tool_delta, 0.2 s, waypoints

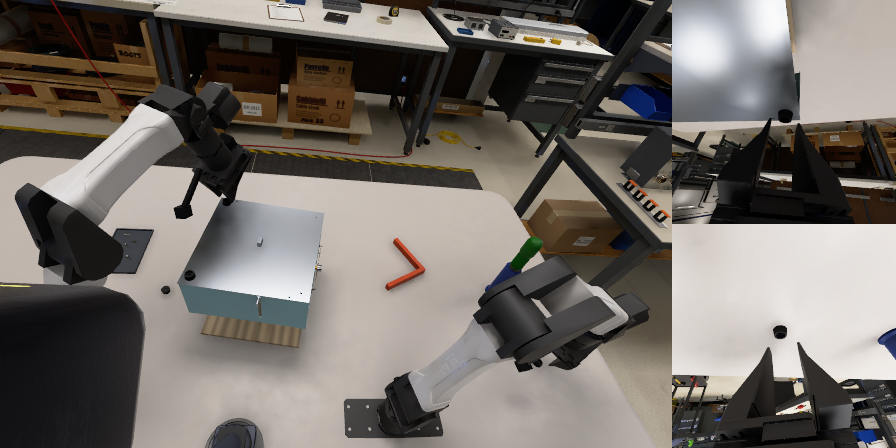R 574 698 322, 34 91 23, -54 -1 84, 34. L -189 517 572, 20 89 41, -90 0 44, 32. Camera 1497, 9 71 70, 99 -12 0

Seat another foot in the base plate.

R506499512502499503500 L495500493
